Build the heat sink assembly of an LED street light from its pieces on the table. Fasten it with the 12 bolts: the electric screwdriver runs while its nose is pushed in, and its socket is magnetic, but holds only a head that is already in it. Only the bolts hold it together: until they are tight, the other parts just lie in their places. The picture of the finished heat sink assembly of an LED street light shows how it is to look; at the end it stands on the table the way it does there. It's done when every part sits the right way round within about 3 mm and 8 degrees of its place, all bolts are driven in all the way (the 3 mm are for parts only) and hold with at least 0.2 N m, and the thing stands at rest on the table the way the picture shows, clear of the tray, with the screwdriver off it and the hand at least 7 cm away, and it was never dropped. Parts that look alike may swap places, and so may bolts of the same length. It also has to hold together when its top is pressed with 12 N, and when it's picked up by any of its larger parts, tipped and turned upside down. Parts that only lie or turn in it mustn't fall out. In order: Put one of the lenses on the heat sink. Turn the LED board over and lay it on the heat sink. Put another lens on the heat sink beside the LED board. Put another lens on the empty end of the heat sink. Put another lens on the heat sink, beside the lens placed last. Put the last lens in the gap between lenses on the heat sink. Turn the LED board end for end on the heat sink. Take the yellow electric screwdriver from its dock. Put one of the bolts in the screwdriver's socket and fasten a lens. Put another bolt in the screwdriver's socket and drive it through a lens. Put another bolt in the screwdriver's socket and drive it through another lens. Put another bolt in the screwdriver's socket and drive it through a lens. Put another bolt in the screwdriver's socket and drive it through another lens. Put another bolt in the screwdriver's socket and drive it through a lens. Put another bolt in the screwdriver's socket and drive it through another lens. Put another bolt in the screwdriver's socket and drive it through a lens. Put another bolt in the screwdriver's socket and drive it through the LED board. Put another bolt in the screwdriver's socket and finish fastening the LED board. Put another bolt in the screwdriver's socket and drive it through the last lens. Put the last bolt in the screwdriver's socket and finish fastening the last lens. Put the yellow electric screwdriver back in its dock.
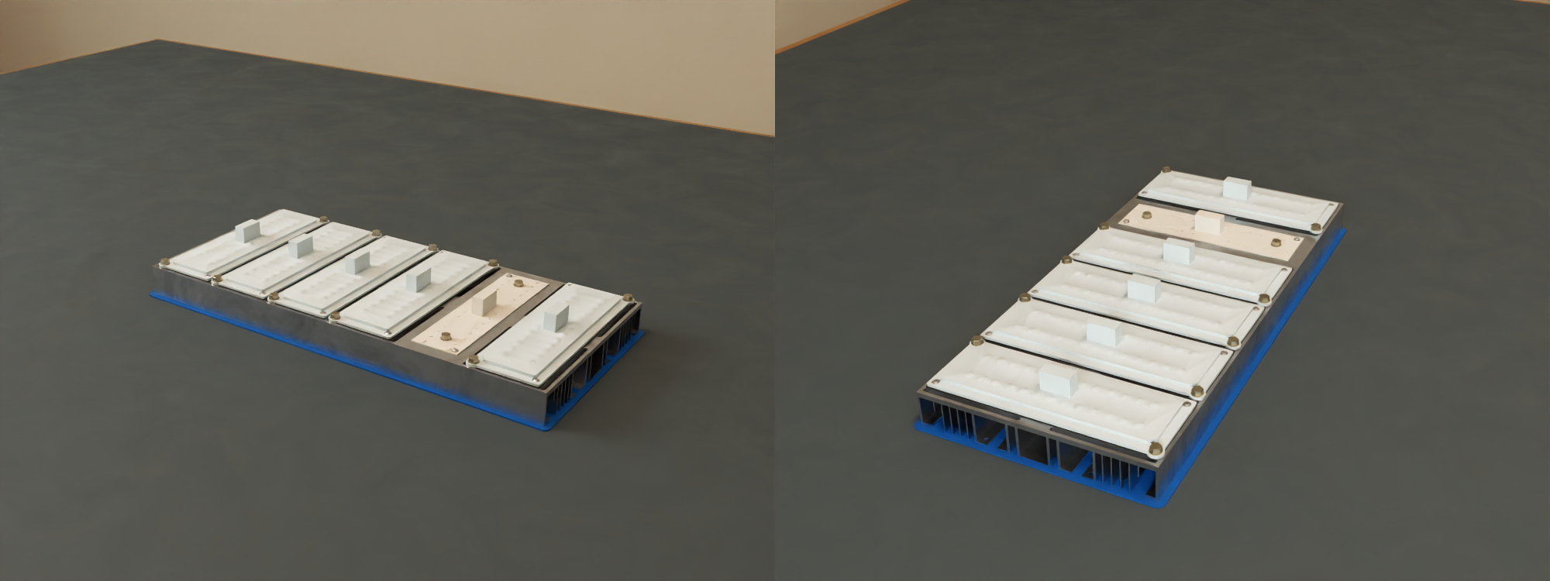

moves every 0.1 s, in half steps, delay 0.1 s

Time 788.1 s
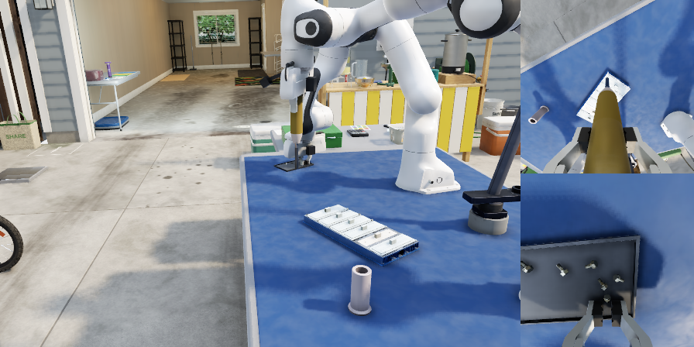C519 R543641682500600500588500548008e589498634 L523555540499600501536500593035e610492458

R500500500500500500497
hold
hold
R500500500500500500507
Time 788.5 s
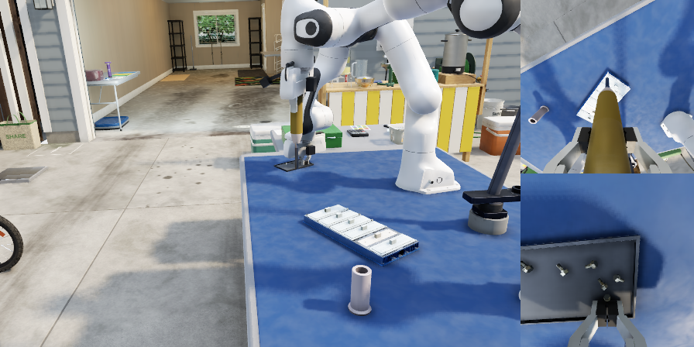C519 R543641682500600500588500548001e589498634 L523555540499600501536500593035e610492458

hold
hold
hold
hold
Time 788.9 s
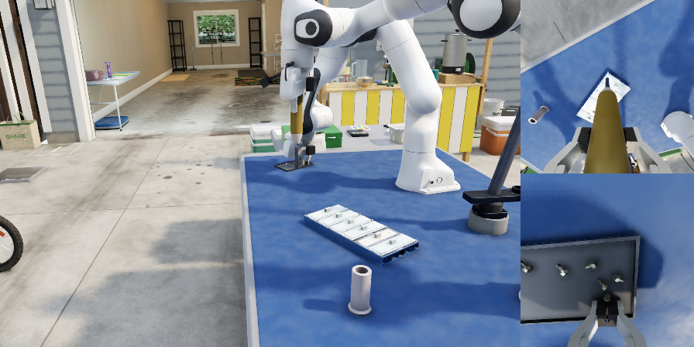C519 R543641682500600500588500548002e589498634 L523555540499600501536500593035e610492458

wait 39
R500488500
R500472500
R500450500498492500500
R502438498492484500500
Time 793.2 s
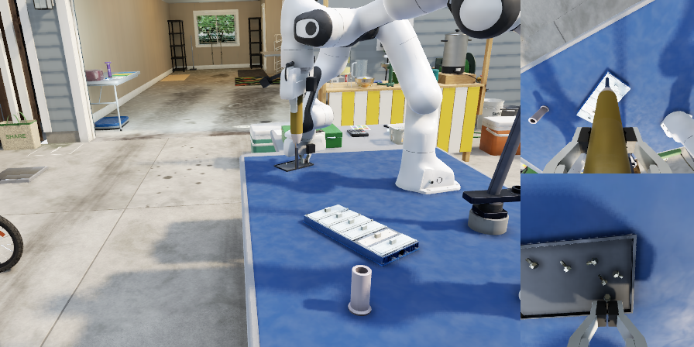C519 R543637682500600500587500549002e592495632 L523555540499600500536500593035e610492458

R502424494484468499500
R507420482474452501500
R515424456472444505500
R528436431470444507500
